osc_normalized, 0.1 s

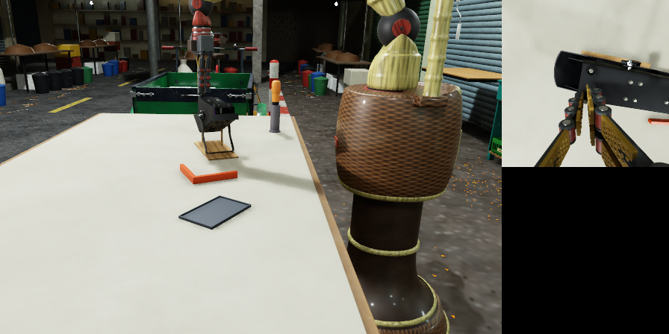R 676 -63 204, 0 4 -100, -58 82 4, 5. Base. Camera 436 1399 400, 4 -95 -31, -100 -5 1

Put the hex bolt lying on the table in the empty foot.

[-0.006, 0.000, 0.000, 0.000, 0.000, 0.000, 1.00, 0.000, 0.000, 0.000]
